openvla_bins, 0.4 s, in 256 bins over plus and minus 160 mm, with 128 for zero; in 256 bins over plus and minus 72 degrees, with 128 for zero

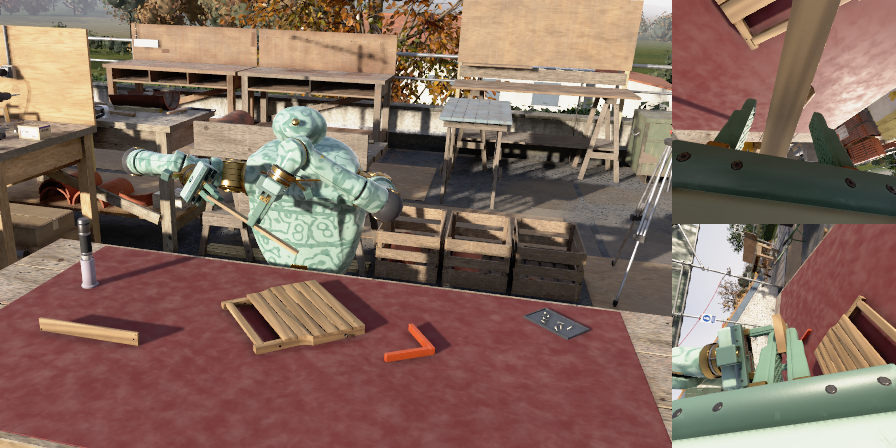R -315 -63 1668, 60 49 -63, -53 84 14, 8. L -211 -10 1655, -53 84 14, -10 11 -99, 62. Base. Camera 826, 3 -94 -33

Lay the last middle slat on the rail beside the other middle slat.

128 128 128 128 128 128 0 128 129 127 128 129 128 50 128 128 128
